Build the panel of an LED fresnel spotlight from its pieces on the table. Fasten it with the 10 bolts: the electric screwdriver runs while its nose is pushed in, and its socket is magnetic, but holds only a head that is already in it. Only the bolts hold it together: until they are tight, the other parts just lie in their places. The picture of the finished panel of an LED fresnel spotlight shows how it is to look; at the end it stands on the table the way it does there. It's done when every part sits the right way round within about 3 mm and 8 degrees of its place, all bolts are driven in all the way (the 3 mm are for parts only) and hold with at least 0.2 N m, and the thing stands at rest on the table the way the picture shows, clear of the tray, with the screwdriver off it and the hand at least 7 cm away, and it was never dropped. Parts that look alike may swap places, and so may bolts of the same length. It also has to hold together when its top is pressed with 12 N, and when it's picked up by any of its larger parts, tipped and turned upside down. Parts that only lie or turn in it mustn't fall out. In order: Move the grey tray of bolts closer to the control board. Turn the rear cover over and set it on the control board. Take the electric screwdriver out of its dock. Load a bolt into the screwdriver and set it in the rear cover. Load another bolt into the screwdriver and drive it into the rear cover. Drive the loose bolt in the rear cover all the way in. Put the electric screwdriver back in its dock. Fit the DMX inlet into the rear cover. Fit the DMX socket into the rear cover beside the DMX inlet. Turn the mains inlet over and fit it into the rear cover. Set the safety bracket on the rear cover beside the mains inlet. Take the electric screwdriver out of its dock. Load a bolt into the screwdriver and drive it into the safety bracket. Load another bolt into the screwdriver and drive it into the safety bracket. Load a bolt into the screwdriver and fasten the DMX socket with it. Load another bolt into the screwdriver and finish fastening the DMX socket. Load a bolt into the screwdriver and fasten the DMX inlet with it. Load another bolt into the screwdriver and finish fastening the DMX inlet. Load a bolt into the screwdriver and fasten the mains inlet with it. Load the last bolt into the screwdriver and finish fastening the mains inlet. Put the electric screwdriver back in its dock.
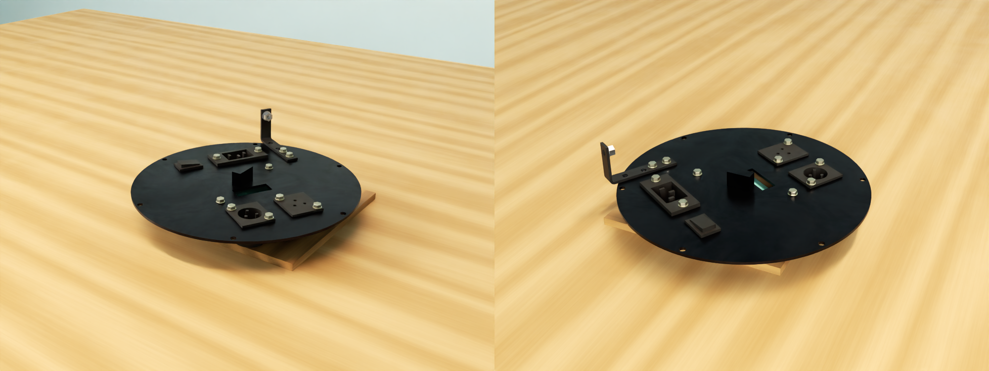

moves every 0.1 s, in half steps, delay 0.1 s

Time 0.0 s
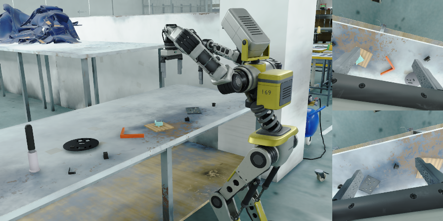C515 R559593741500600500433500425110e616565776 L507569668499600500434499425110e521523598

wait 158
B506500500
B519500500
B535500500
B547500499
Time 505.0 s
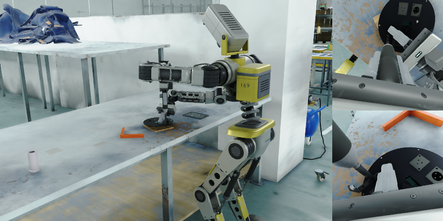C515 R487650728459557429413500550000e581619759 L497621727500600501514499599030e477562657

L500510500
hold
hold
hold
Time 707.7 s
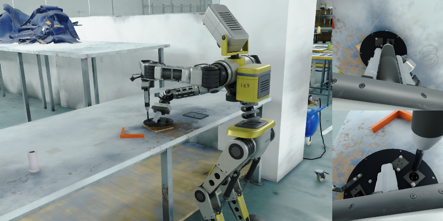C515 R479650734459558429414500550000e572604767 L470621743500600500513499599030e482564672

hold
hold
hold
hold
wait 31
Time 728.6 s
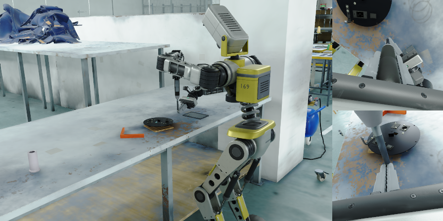C515 R517645763437547438429500571002e621605788 L516610763501600501514499599030e498557692

hold
L500502500
R500498500
hold
L502502498
L504500496
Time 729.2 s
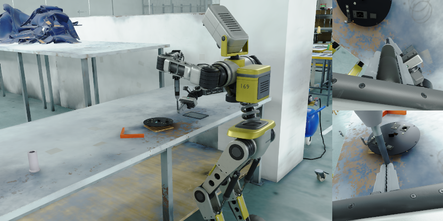C515 R517645763437546437429500571002e621605788 L516610763501600501514499599030e498557692

L505500495
L505502495
L503502494
L498502496
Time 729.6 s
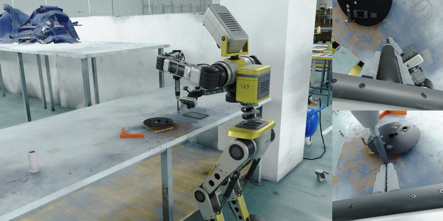C515 R517645763437546437429500571002e621605788 L517610762501600501514499599030e497556691

L496500498
L494500499
L496502502
L498502504
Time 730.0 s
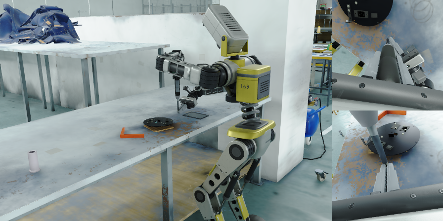C515 R516645763437546437429500571002e621605788 L516610761501600501514499599030e497557691

L501500506
L503500506
L505500505
L506502503500502500500
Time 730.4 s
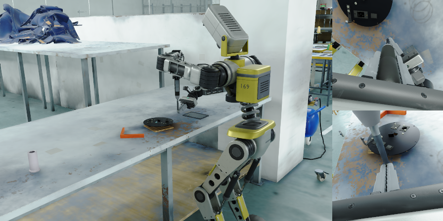C515 R517645763437546437430500571002e621605788 L516610762501600500514500599030e498557692

L504502498500532500500
L503502494500578498500
L499500494500606498500
L496500498500614500500
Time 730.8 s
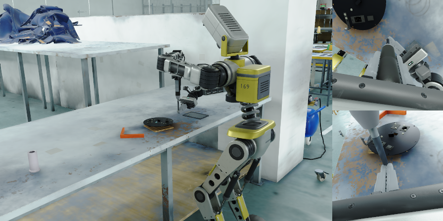C515 R517645763437546437430500571001e621605788 L517610762501600500541500591030e498557692

L496502500500614500500
L496502502500612500500
L498502502500552500500
L500500500500460498500
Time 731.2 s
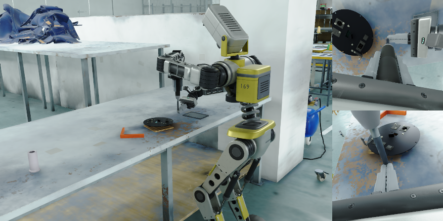C515 R516645763437546437429500571000e621605788 L516610762500600499597500524030e498558693

L502500500500402500500
L504500500500386500500
L504498500502384500500
L502498500500388500500
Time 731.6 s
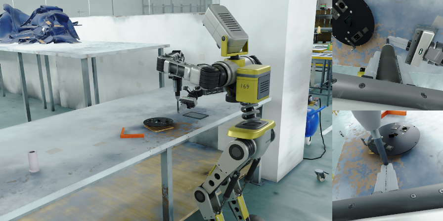C515 R517644763437546437429500571000e621605788 L517610762501600500567500574030e498558692

L500498500500418498500
L500498500500462498500
hold
hold
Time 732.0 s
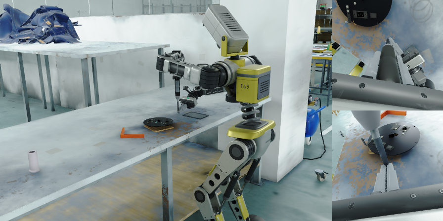C515 R517644763437546437429500571001e621605788 L517610762501600501514499599030e498557692

hold
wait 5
R500500500500500500515
R500500500500500500512
hold
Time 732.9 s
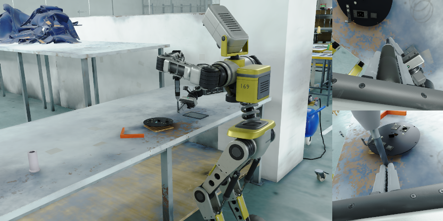C515 R517644763437546437429500571017e621605788 L517610762501600501514499599030e498557692

L498494498
L495490495
R498500498 L488490486
R495498495502498498486 L477492473
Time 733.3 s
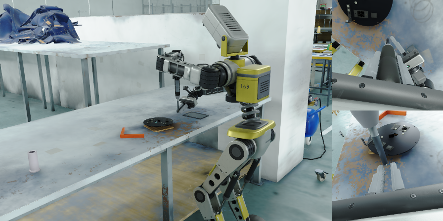C515 R517644763437546437429500571014e621605788 L516609762502600501514499599030e497557691

R485492488502496498500 L463498457
R474486481504492498500 L452506444
R459484469506488497500 L447514439
R446484461507486495500 L449518442
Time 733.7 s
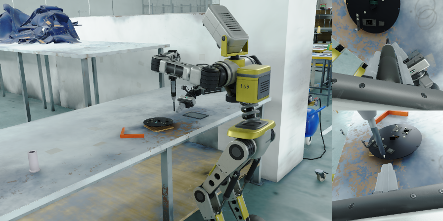C515 R513643760440547436427500568000e617604788 L509609753501600501514499599030e490556683

R437492454507482495500e413486490 L459518453
R433504450509480493500 L474518467
R437518452509482493500 L486514482
R444528459507486495500 L495508493
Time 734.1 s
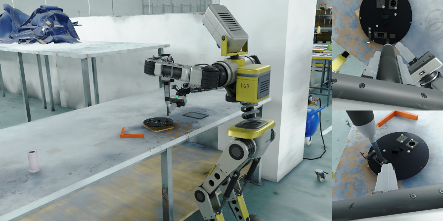C515 R498642749452554431418500557000e594602784 L500614742501600501514499599030e482559671

R457530469504488496500 L500502498
R470528478502492498500
R483522488502496500500 L500498500
R494518497
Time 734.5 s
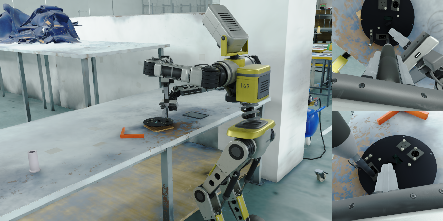C515 R490648743459557429413501550000e583603777 L499615742501600501514499599030e482559671

R500512502
R500506500
hold
R500504500
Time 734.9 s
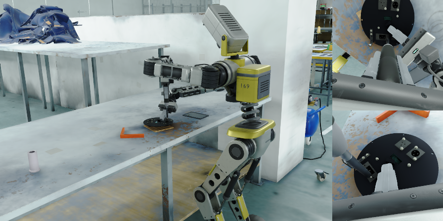C515 R490650743459557429413500550000e583604777 L499615742501600501514499599030e482559671

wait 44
L498502500
L496508500
L496510500
L498510500
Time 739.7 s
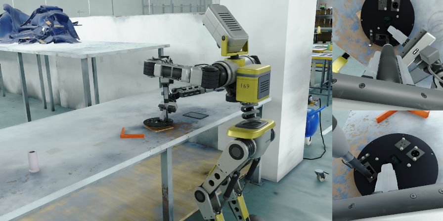C515 R489650743459557429413500550000e582604777 L499616742501600501514499599030e482559671

L500506500
L498502502
L498498500
L501498494
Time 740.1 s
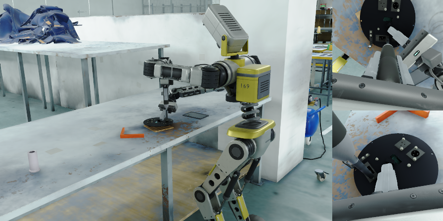C515 R489650743459557429413500550000e582604777 L498617742501600501514499599030e482560671

L502498496
L504500502
L501500506
L496500504
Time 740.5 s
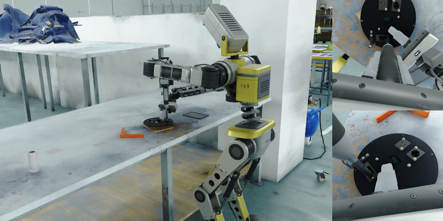C515 R489650743459557429413500550000e582604777 L499617741501600501514499599030e482560671

L494500499
L501500494
L504500496
L504500504
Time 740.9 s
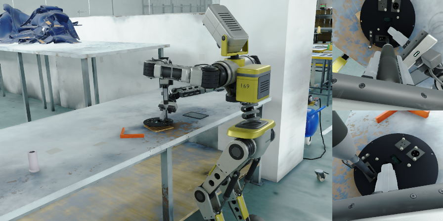C515 R489650743459557429413500550000e582604777 L499618741501600501514499599030e482560670

L499498506498500500500
L496498500
hold
L502498496
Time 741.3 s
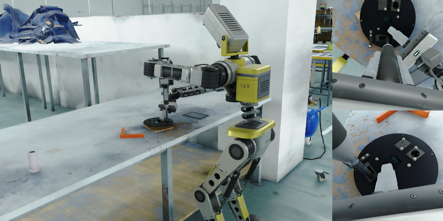C515 R489650743459557429413500550000e582604777 L498618742501600500514500599030e482560671

L504498500
L502498504
L498500504
L496500498
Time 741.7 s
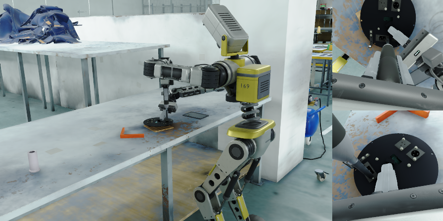C515 R489650743459557429413500550000e582604777 L499618742501600500514499599030e482560671

L496500496
L500500500
L502502502
hold
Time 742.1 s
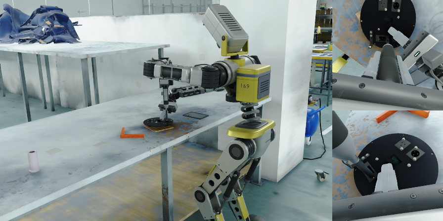C515 R489650743459557429413500550000e582604777 L499618742501600500514499599030e482561671

hold
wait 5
L500500500
L500504500
L500506500
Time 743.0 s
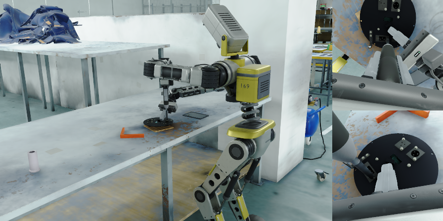C515 R489650743459557429413500550000e582604777 L499619742501600500514500599030e482561671

L500506500
L500508500
L500510500
L500512500
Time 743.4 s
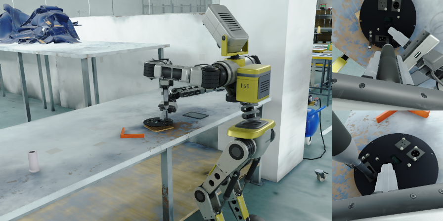C515 R490650743459557429413500550000e582604777 L499619742501600500514499599030e482561671

hold
R500504500500500498500
hold
hold
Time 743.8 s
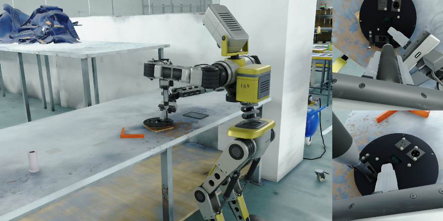C515 R490650743459557429413500550000e582604776 L499620742501600500514500599030e482561671

L500510500
hold
hold
hold
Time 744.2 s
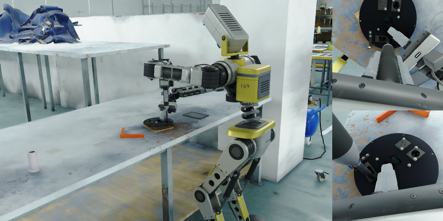C515 R490650743459557429413500550000e582604776 L499620742501600500514500599030e482562671

hold
hold
hold
L500510500
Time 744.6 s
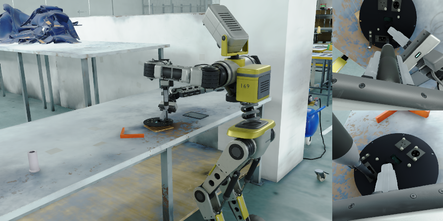C515 R490650743459557429413500550000e582604776 L499620742501600500514500599030e482562671

hold
hold
hold
hold
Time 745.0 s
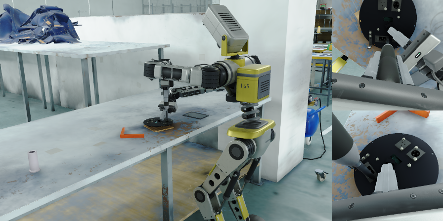C515 R490650743459557429413500550000e582604776 L499620742501600500514500599030e482562671

hold
hold
hold
hold
